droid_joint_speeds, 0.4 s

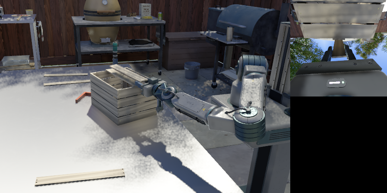R joints -61 102 -78 131 -26 1 126, 482 -229 213, 30 -95 -1, 95 30 -10, 42. Torso joints 526. Base. Camera 849 1012 662, -27 -89 -37, -96 29 2

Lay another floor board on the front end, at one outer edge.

[0.04, -0.07, -0.09, -0.03, -0.50, 0.00, -0.62, 0.71, 0.000, 0.000, 0.000, 0.000]
